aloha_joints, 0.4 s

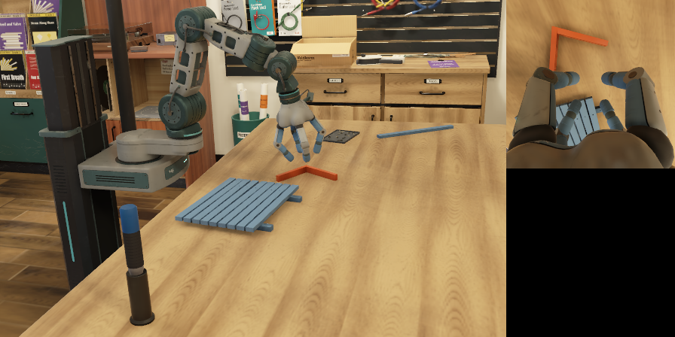R joints 0 12 9 111 -13 50 64, 607 -26 869, 17 11 -98, 43 -90 -3, 59, tips 0 -39 157, 39 0 157, 0 39 157, -39 0 157. Torso joints 474. Base. Camera 994 -1666 1400, -30 90 -32, 95 30 -5
[-0.003, 0.218, 0.160, 1.945, -0.233, 0.876, 1.109, 0.37, 0.000, -0.039, 0.157, 0.039, 0.000, 0.157, 0.000, 0.039, 0.157, -0.039, 0.000, 0.157, 0.474, 0.000, 0.000, 0.000]

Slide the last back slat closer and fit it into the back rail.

[-0.148, 0.209, 0.143, 2.003, -0.260, 0.709, 1.389, 0.37, 0.000, -0.040, 0.157, 0.040, 0.000, 0.157, 0.000, 0.039, 0.157, -0.040, 0.000, 0.157, 0.474, 0.000, 0.000, 0.000]
